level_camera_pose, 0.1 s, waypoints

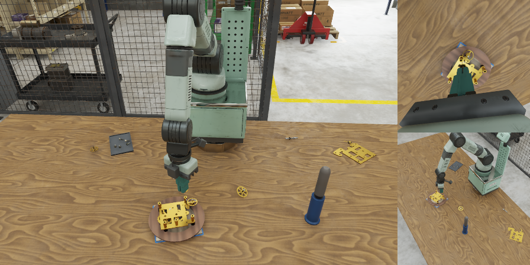R -72 695 698, 1 100 2, 81 0 -58, 2. Camera 806, -2 57 82, 100 3 0
R482674425501600502581500442002

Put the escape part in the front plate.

R480676423500600500577500436004
